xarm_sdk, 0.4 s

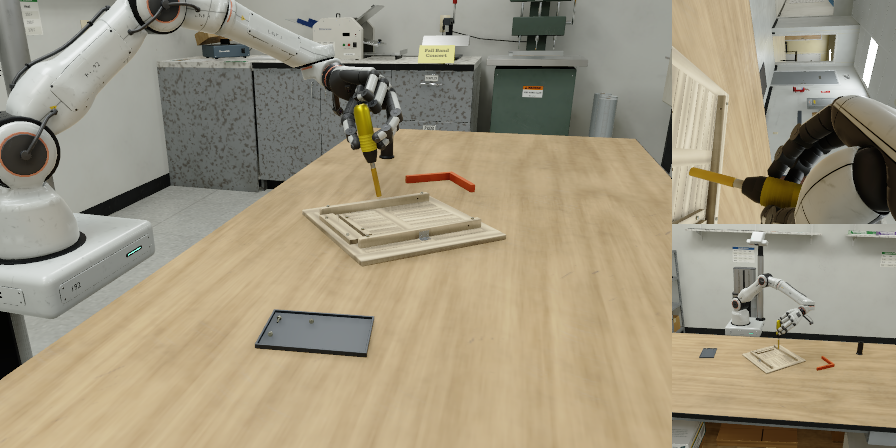R 585 376 932, 14 -80 -59, 98 1 21, 27, tips 21 42 176, 34 91 178, 9 89 178, -14 61 79, -31 60 72. Base. Camera 858 -742 1167, -28 90 -34, 96 29 -1
arm.set_servo_cartesian([585.3, 376.3, 931.6, 160.0, 51.3, 74.7])
arm.set_gripper_position(168)
arm.move_thumb(20.6, 41.9, 176.5)
arm.move_index(33.7, 90.9, 177.9)
arm.move_middle(9.2, 89.5, 177.7)
arm.move_ring(-14.0, 61.1, 79.4)
arm.move_little(-30.9, 59.7, 72.1)
base.move(0.0, 0.0, 0.0)

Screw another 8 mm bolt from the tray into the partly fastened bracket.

arm.set_servo_cartesian([628.5, 295.8, 947.2, 161.8, 52.5, 74.3])
arm.set_gripper_position(74)
arm.move_thumb(20.2, 51.7, 174.3)
arm.move_index(32.8, 87.6, 177.2)
arm.move_middle(8.9, 83.6, 175.7)
arm.move_ring(-14.2, 61.5, 79.1)
arm.move_little(-30.3, 59.5, 72.6)
base.move(-0.1, -0.2, 0.0)
